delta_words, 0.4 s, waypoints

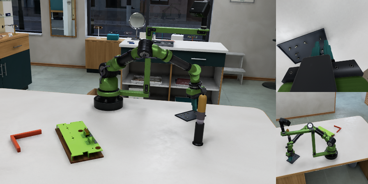R 348 576 1540, 15 99 7, 86 -17 49, 14. Camera 612, 1 31 95, 100 -4 0

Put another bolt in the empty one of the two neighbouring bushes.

R left 1 down 19 away 1 cw 3 close 2
